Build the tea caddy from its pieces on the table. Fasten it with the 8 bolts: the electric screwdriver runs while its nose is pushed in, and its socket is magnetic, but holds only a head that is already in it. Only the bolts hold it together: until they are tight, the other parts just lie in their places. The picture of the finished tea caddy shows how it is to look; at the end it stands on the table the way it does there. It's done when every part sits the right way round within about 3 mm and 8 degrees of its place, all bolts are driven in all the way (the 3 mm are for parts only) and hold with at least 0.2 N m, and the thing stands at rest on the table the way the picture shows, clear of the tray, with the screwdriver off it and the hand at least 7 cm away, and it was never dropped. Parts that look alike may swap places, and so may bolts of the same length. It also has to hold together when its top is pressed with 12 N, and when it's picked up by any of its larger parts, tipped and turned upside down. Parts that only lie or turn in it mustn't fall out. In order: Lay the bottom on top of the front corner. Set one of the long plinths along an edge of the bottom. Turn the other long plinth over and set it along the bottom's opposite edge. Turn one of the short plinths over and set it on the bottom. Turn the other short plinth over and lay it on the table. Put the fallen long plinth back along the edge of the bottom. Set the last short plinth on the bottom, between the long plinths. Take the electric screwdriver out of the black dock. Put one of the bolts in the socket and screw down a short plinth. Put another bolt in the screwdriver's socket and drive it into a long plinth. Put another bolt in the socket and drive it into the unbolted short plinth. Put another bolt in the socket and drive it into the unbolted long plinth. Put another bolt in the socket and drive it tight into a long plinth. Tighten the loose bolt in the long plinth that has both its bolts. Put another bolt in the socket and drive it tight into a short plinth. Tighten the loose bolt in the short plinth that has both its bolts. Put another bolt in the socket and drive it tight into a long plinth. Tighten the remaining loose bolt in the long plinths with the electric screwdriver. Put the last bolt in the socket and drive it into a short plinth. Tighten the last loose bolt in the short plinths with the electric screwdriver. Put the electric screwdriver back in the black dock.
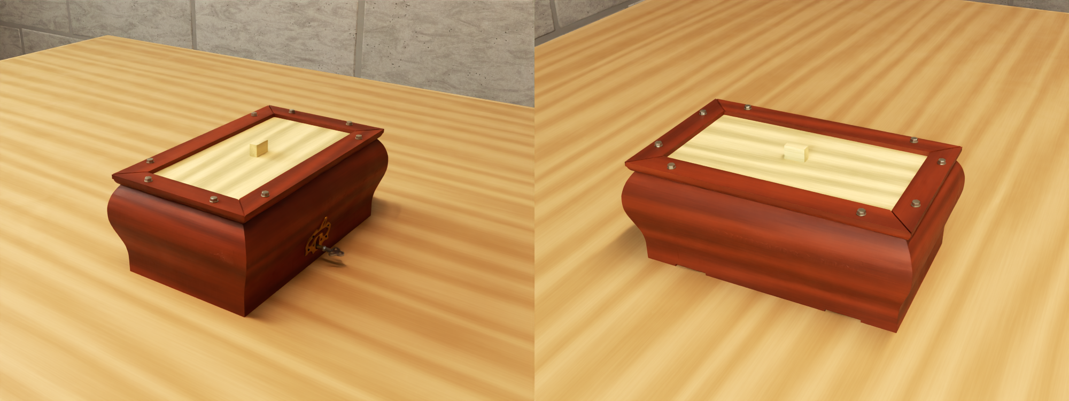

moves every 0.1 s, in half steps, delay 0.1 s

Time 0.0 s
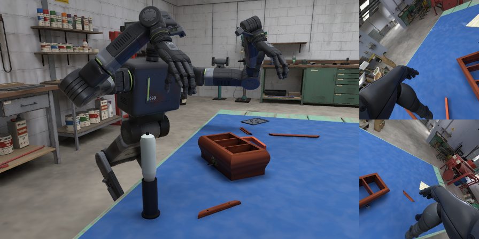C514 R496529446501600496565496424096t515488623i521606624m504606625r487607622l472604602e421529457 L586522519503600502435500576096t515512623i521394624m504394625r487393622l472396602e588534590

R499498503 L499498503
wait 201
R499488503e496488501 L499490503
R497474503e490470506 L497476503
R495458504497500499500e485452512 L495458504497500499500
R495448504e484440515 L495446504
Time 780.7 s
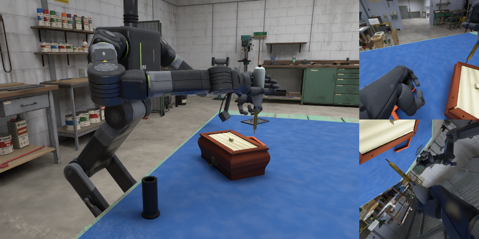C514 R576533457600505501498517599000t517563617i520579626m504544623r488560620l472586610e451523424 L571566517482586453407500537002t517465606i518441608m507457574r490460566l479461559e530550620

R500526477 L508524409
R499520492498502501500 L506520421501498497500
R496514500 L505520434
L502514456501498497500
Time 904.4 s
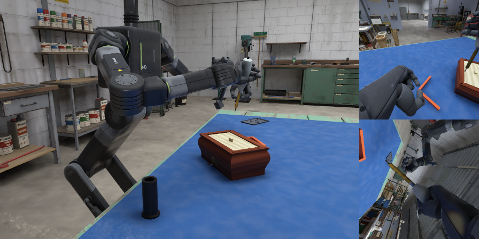C514 R574527494596510525476487596000t518565616i521579626m505543622r488560620l472586610e462529429 L569555556478583448409501541002t517466606i518441607m506456574r490460566l478461559e514546652

R518516401471510496500 L511542401496508500500
R516518402470510494500 L511540401496508501500
R517522406473508496500m501491495 L512536403496508501500
R517524416475508497500i500495500 L511532406496510500500
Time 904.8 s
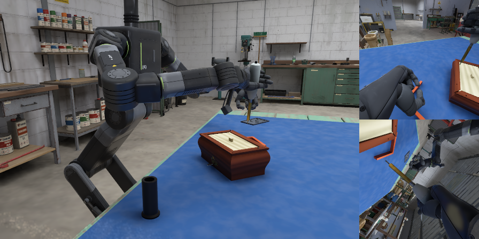C514 R578531474598510517482508598000t518565616i521579626m504543622r488560620l472586610e459526427 L572564535473581448411500546002t517466606i518441607m506456574r490460566l478461559e521554634

R515524432480508497500 L512534408496510500500
R510526453484506498500m501492496 L511536406496508501500
R505526474489504500500 L512536403496508501500
R501520491 L514534403496508501500
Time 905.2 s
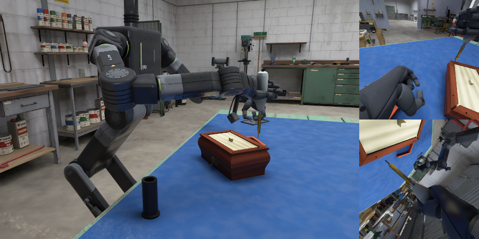C514 R580537463599510512486520597000t518565616i521579626m504543622r488560620l472586610e458526427 L575572515468579448415501553002t517466606i518441607m506456574r490460566l478461559e525557617

R497512499 L515534406496508501500
R497506503m501491495 L513534411496508501500
L514532424496506501500
Rm501491496 L510524443496504500500
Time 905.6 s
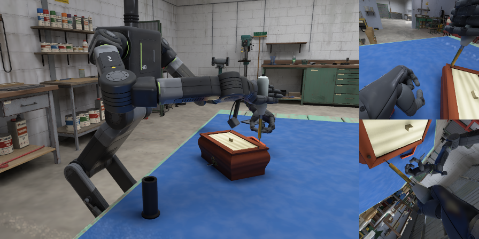C514 R580539463599510511487520597000t518565616i521579626m505543622r488560620l472586610e458528427 L578579497464578448419500558002t517466606i518441607m506456574r490460566l478461559e528556599

Rm501492496 L507516461
L500508478498500501500
Rm501491495 L500502494500500500500
hold
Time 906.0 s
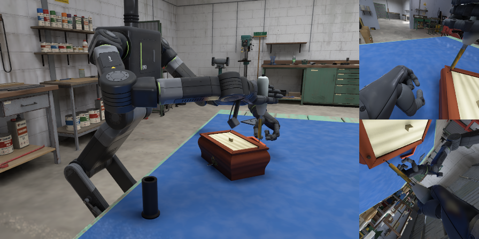C514 R580539463599510511487520597000t518565616i521579626m504543622r488560620l472586610e458527427 L578582491463577448419501559002t517466606i518441607m506456574r490460566l478461559e528555592

hold
hold
hold
hold
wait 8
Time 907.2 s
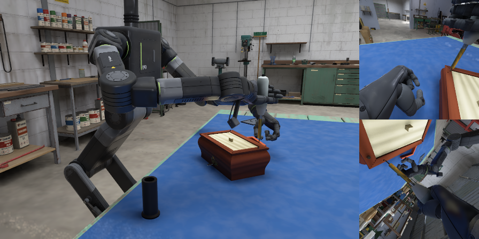C514 R580539463599510511487520597000t518565616i521579626m504543622r488560620l472586610e458527427 L578582491463577448419501559002t517466606i518441607m506456574r490460566l478461559e528555593

hold
hold
hold
hold
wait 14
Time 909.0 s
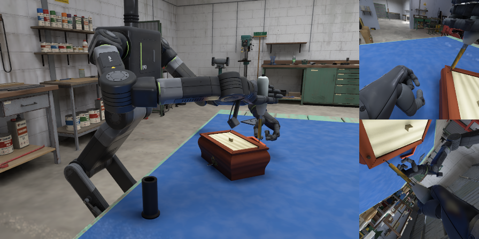C514 R580539463599510511487520597000t518565616i521579626m504543622r488560620l472586610e458527427 L578582491463577448419501559002t517466606i518441607m506456574r490460566l478461559e528555593

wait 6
Rm501491495
hold
hold
hold
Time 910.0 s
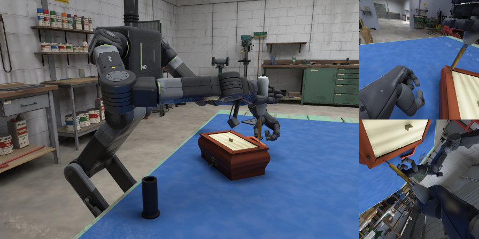C514 R580539463599510511487520597000t518565616i521579626m504543622r488560620l472586610e458527427 L578582491463577448419501559002t517466606i518441607m506456574r490460566l478461559e528555593

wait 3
R499498503
R500500504
R501502504
R502502506
R501502504
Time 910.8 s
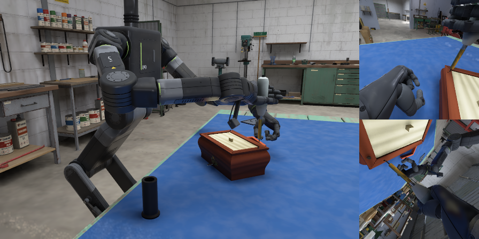C514 R580540463599510511487520597000t518565616i521579626m504543622r488560620l472586610e459528427 L578582491463577448419501559002t517466606i518441607m506456574r490460566l478461559e528555593

R501502504
hold
R499498503
hold
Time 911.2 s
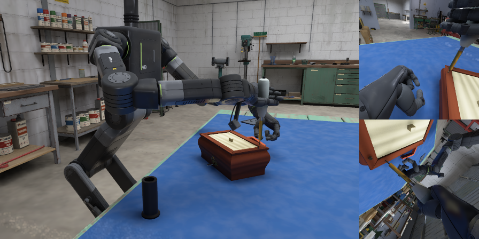C514 R581541463599510512487520597000t518565616i521579626m504543622r488560620l472586610e459529428 L578582491463577448419501559002t517466606i518441607m506456574r490460566l478461559e528555593

R497498503
hold
hold
R498498501
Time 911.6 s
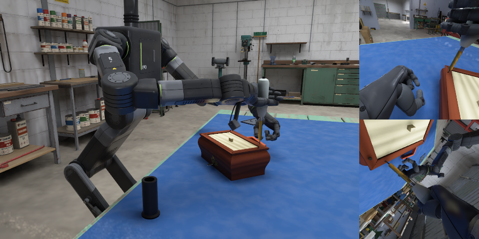C514 R581541463599510511487520597000t518565616i521579626m504543622r488560620l472586610e459528428 L578582491463577448419501559002t517466606i518441607m506456574r490460566l478461559e528555593

R498498501500500500500
hold
R501496502
hold
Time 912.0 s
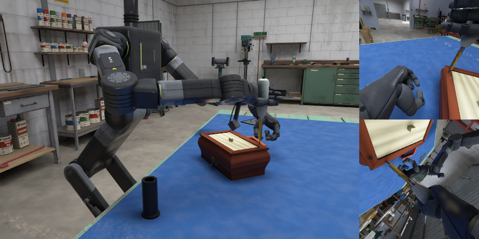C514 R581541463599510512487520597000t518565616i521579626m504543622r488560620l472586610e459529428 L578582491463577448419501559002t517466606i518441607m506456574r490460566l478461559e528555593

hold
R500496504
hold
R497494503
